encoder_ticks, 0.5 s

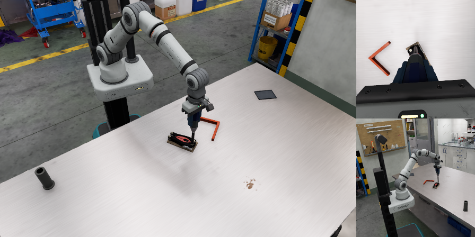R joints -20 40 77 0 63 5, 654 218 191, 1 0 -100, 26 -97 0, 34. Torso joints 455. Base. Camera 1333 -184 979, -64 31 -70, 41 91 2
1818,2499,2929,2050,2759,2108,34,455,0,0,2048

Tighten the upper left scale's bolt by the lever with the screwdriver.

1818,2503,2929,2051,2758,2108,0,455,0,0,2048
